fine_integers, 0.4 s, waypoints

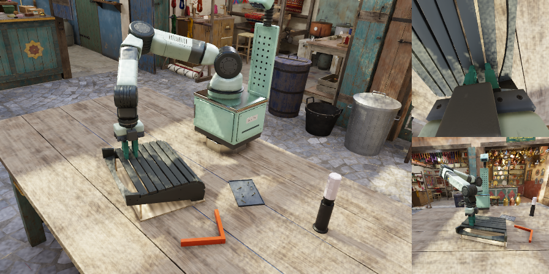R 488 -34 113, 0 0 -100, 97 -26 0, 23. Camera 998 838 713, -63 -62 -47, -71 70 5
48773,-3416,11312,-24955,-19084,67,2261

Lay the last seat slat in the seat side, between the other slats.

48777,-3411,11354,-24954,-19084,104,3761
